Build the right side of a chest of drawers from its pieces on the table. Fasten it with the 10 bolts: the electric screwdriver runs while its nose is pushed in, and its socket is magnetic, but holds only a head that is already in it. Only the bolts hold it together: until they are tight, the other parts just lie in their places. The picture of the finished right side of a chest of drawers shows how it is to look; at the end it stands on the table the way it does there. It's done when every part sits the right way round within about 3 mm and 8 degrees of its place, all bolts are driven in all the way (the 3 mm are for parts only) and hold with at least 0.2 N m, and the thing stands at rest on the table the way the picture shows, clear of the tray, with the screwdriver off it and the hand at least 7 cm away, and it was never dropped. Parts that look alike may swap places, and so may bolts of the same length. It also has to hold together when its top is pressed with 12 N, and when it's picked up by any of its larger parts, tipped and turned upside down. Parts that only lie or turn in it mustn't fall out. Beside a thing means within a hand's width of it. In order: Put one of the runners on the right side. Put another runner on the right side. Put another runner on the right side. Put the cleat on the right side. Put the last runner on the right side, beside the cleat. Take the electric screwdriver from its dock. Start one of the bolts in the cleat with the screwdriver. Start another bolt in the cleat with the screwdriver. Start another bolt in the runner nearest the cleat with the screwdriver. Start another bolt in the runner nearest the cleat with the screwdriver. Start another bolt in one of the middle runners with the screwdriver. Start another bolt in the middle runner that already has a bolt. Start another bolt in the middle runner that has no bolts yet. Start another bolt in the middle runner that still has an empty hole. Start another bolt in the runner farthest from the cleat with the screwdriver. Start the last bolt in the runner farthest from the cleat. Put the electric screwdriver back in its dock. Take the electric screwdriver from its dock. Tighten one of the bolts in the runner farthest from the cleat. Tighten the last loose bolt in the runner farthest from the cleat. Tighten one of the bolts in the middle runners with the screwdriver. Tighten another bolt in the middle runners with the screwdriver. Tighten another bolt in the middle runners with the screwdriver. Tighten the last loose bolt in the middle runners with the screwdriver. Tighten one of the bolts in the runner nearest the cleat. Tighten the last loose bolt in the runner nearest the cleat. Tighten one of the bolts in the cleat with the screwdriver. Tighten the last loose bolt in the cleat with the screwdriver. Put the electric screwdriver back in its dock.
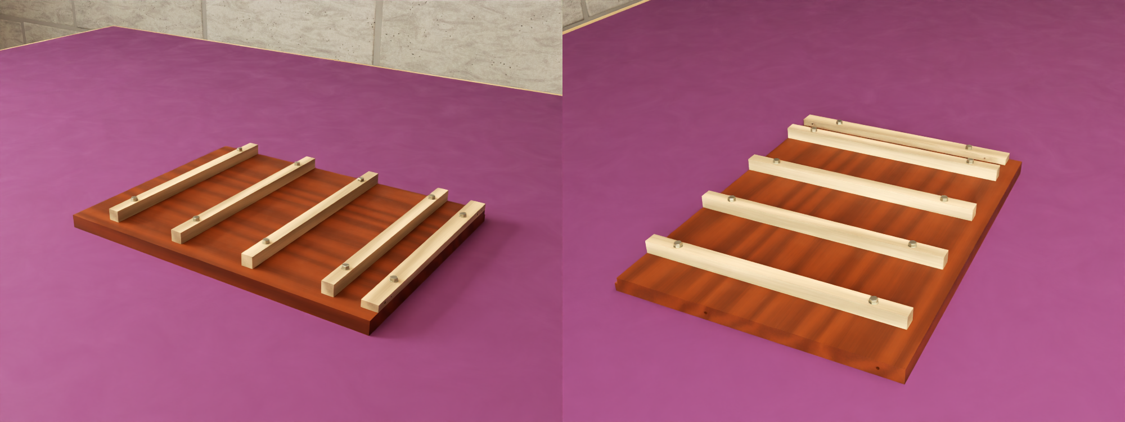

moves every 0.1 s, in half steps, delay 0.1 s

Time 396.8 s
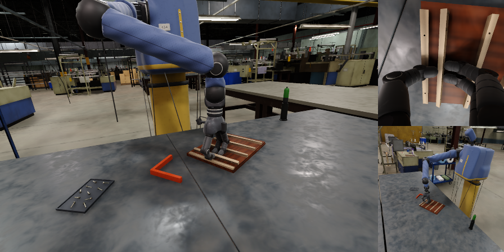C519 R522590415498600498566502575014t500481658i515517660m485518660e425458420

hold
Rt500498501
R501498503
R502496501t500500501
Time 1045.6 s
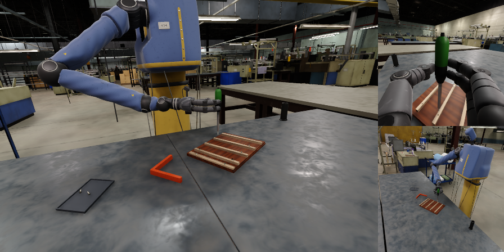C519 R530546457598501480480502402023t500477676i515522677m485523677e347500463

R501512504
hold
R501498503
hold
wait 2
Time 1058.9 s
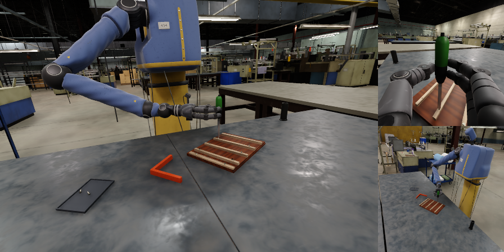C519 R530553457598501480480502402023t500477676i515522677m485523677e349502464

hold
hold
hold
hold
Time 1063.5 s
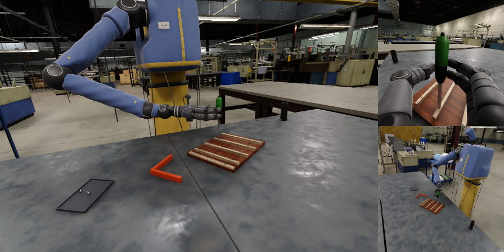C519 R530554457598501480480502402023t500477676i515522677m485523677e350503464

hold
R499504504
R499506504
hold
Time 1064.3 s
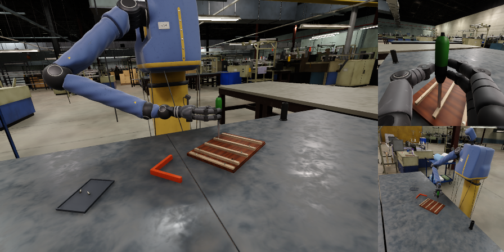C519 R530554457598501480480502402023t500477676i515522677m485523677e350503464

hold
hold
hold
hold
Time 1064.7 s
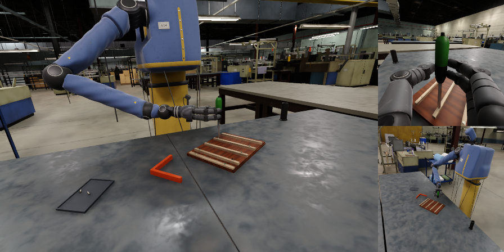C519 R530554457598501480480502402023t500477676i515522677m485523677e350503464

hold
hold
hold
hold
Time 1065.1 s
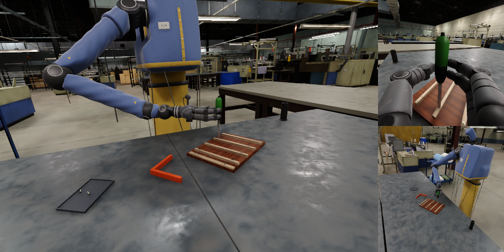C519 R530554457598501480480502402023t500477676i515522677m485523677e350503464

hold
hold
hold
hold
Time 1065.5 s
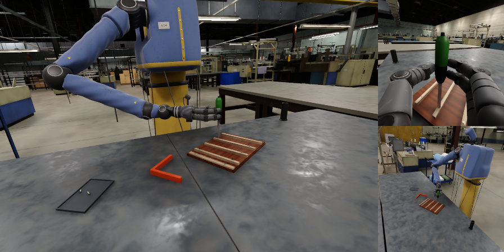C519 R530554457598501480480502402023t500477676i515522677m485523677e350503464

hold
hold
hold
hold
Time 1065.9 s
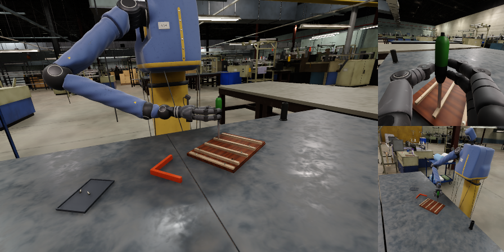C519 R530554457598501480480502402023t500477676i515522677m485523677e350503464

hold
hold
hold
hold
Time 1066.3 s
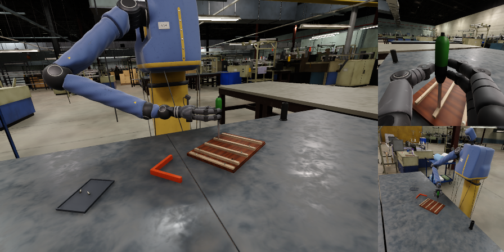C519 R530554457598501480480502402023t500477676i515522677m485523677e350503464

hold
hold
hold
hold
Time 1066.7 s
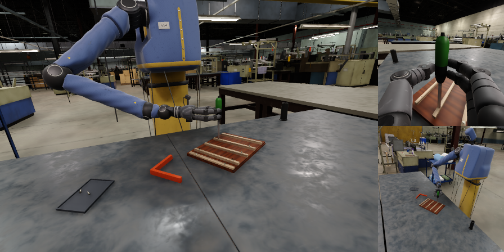C519 R530554457598501480480502402023t500477676i515522677m485523677e350503464

hold
hold
hold
hold
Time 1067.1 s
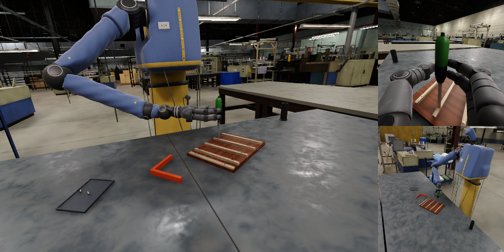C519 R530554457598501480480502402023t500477676i515522677m485523677e350503464

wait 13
Rt500525489
hold
hold
R501500503
R501494503
R502486505
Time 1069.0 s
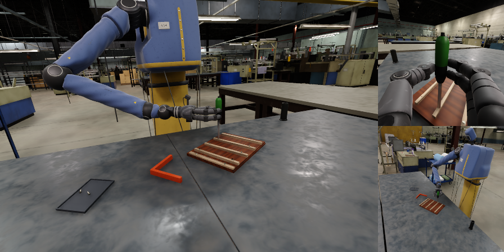C519 R530554457598501480480502402023t500477676i515522677m485523677e350503464

R501482504
R502480501
hold
hold
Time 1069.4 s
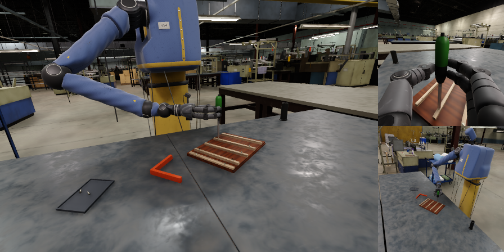C519 R530552457598502480480502402023t500477676i515522677m485523677e349502464

hold
hold
hold
hold
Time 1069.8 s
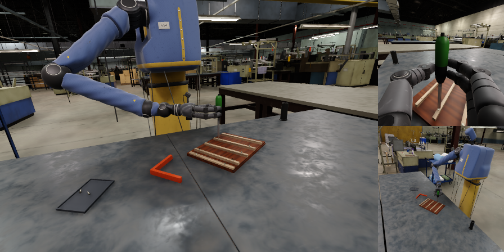C519 R530552456598501480480502402023t500477676i515522677m485523677e349502464

hold
hold
hold
hold
hold
hold
hold
hold
hold
hold
hold
hold
hold
hold
hold
hold
hold
hold
hold
R501496503
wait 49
R501492503
R501486503
R501478503e496488492
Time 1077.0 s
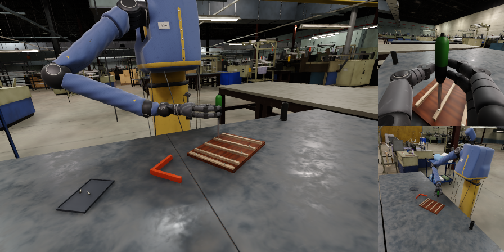C519 R530551457598501480480502402023t500477676i515522677m485523677e349502464

R497472497
R483462481495500502500
R464460464487502506500
R448466445474502514500e449432488
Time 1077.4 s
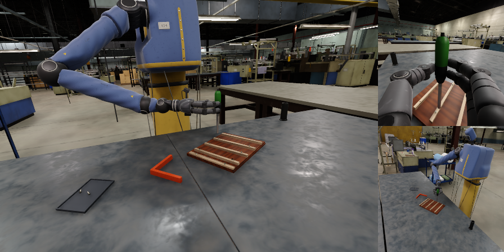C519 R527544452598503480480498402023t500477676i515522677m485523677e344496462

R439478433460502524500
R439488433443502533500
R441496438434502540500e458424487
R448500445431498543500
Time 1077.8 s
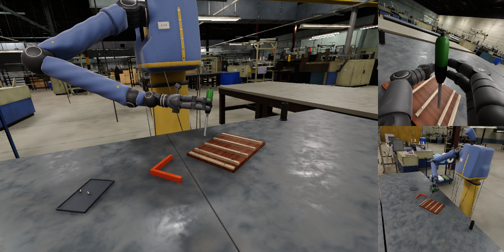C519 R515542440596513476482464408023t500477676i515522677m485523677e336484460

R454498451433494544500
R457496455435492545500
R459496455436490547500e479438488
R459498453437486550500i500481493
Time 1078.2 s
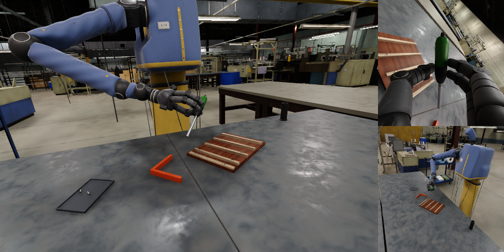C519 R504543428590531468507420441023t500477676i515522677m485522677e329468457

R461500454437482550500
R460504458441480551500e487444489
R457504459443478552500
R457500455443474552500
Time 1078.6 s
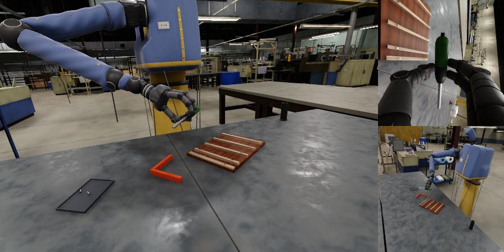C519 R495544418581546463543411483023t500477676i515522677m485523677e326457455

R455504454447472553500e497448486
R455504454449470554500
R457504455450468556500
R459502455454466556500e509452480
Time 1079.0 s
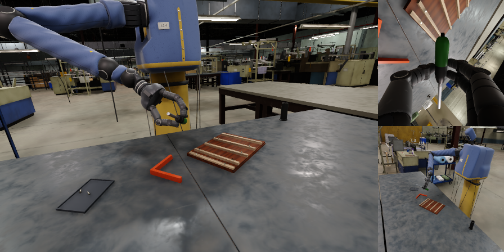C519 R486546409571558459569431522023t500477676i515522677m485523677e326449453

R460502458456462556500
R458502457458460557500
R458502457462460557500e522452474
R459502455466458558500
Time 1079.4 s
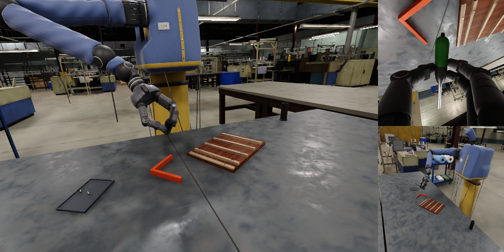C519 R477548399557570456577474559023t500477676i515522677m485523677e327441449

R462502452468454559500
R461504454470452559500e540454466
R459508453472452560500
R461508454476450559500
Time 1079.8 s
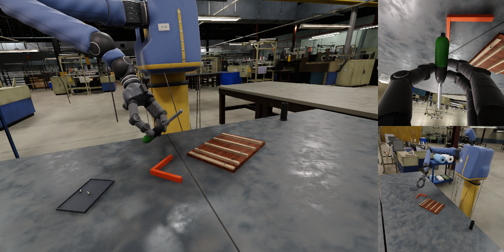C519 R467550389541580455553519582023t500477676i515522677m485523677e334431443

R463504455479448558500e553454464
R463508457483448560500
R462508459485448558500
R463504457490446558500e554474468
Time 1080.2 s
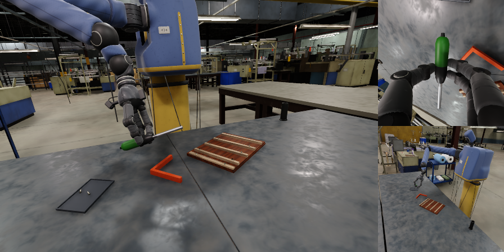C519 R457553378521587455499546589023t500477676i515522677m485523677e346420435

R460510458493444559500e551490472
R463510457496444558500
R463512457499444557500e552506474
R463506455503442556500
